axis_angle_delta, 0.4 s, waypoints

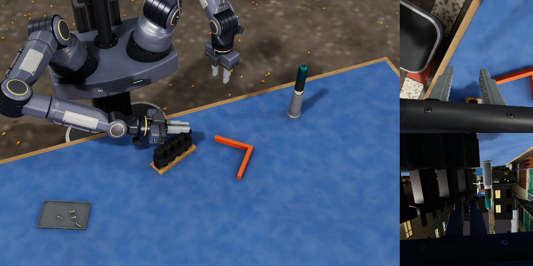R 490 132 104, 20 96 -22, -98 20 1, 8. L 371 300 172, 0 0 -100, 91 41 0, 38. Base. Camera 1579 -242 1469, -59 23 -77, 35 94 1

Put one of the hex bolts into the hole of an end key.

right position: -0.1 -0.1 -0.2; rotation: 0.94 -0.29 -0.21 2.1; gripper: 0.0
left position: 0.0 0.0 0.0; rotation: 0.71 -0.70 0.03 0.3
base: 0.0 0.0 0.0
